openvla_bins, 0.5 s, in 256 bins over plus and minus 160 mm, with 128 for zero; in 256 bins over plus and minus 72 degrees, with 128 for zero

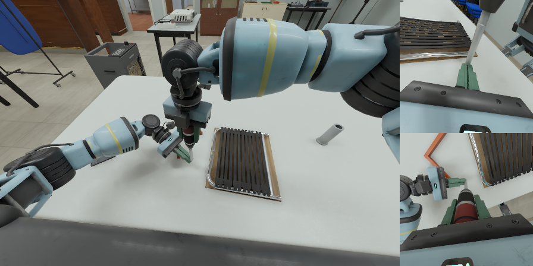R -32 10 407, -2 67 74, 94 26 -22, 37. L -42 105 534, 76 65 -4, -57 63 -54, 1. Base. Head 5 50. Camera 523, 0 -65 -76

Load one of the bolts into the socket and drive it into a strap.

127 128 128 128 151 156 58 128 128 128 128 128 128 1 128 128 128 128 128
